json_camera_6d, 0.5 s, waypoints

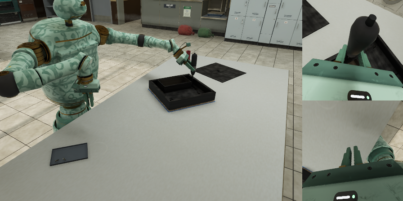R -296 16 1011, 1 86 50, -100 1 0, 9. L 275 -210 1367, 72 68 12, -31 48 -82, 35. Base. Camera 1407, 0 -87 -50
{"right": {"position": [-0.296, 0.016, 1.011], "rotation": [0.001, 0.504, -0.864, -1.000, 0.006, 0.002], "gripper": 0.009}, "left": {"position": [0.275, -0.210, 1.367], "rotation": [0.618, -0.557, -0.554, -0.308, 0.477, -0.823], "gripper": 0.035}, "base": [0.000, 0.000, 0.000]}

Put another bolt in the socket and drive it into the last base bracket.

{"right": {"position": [-0.296, 0.016, 1.011], "rotation": [0.001, 0.504, -0.864, -1.000, 0.006, 0.002], "gripper": 0.010}, "left": {"position": [0.275, -0.210, 1.367], "rotation": [0.617, -0.558, -0.555, -0.308, 0.477, -0.823], "gripper": 0.026}, "base": [0.000, 0.000, 0.000]}
